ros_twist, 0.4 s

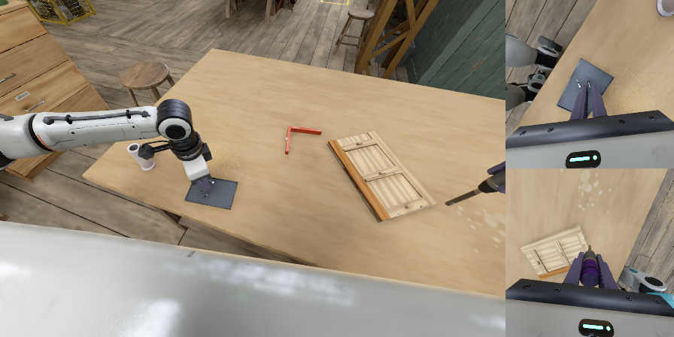R 376 -439 232, 0 0 -100, -100 8 0, 29. L 384 196 29, 0 0 -100, 82 57 0, 10. Base. Camera 140 10 529, 54 8 -84, 14 -99 0

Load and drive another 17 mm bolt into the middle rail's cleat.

right_twist: {linear: {x: 0.000, y: 0.000, z: 0.000}, angular: {x: 0.00, y: 0.00, z: 0.00}}
right_gripper: {position: 0.000}
left_twist: {linear: {x: -0.002, y: 0.001, z: -0.025}, angular: {x: 0.00, y: 0.00, z: -0.06}}
left_gripper: {position: 0.010}
cmd_vel: {linear: {x: 0.000, y: 0.000}, angular: {z: 0.000}}
